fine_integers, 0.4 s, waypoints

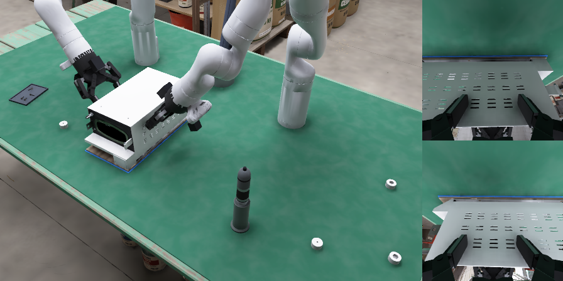R 432 -118 112, -2 64 -77, -100 -6 -2, 85. L 418 76 112, 6 -63 -78, 100 8 2, 85. Camera 1078 749 826, -61 -45 -65, -60 80 1
43158,-11795,11198,-18765,17576,6537,8533,41811,7600,11236,17503,18745,-5998,8540

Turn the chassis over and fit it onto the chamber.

42773,-10744,10806,-18834,17528,6708,8540,41597,6634,10859,17435,18608,-6075,8540
